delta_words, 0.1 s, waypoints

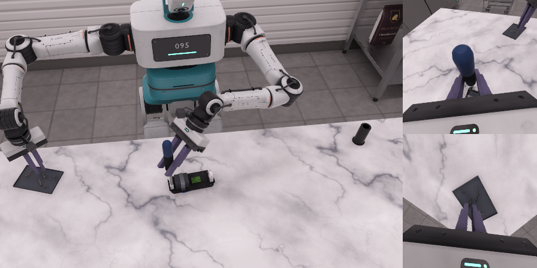R -575 1019 719, 0 100 0, -78 0 -63, 11. L -111 917 648, -55 71 -44, -62 0 78, 31. Base. Camera 1821, 0 76 66, 100 0 0

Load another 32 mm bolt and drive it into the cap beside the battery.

R tipaway 0 open 3 L right 0 tipaway 0 close 31 B500500500
